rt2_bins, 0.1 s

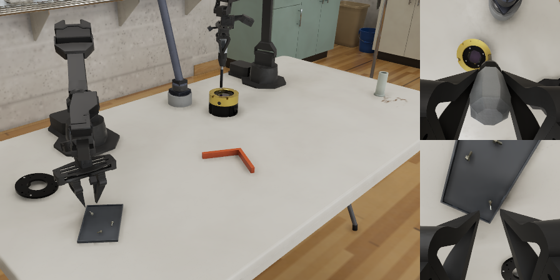R 420 -676 42, -1 0 -100, -16 -99 0, 30. L 140 98 231, 0 -1 -100, -72 69 -1, 33. Camera 1310 -1138 703, -63 63 -45, 70 71 2

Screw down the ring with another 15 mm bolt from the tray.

0 128 128 128 128 128 128 141 128 128 126 128 128 128 144
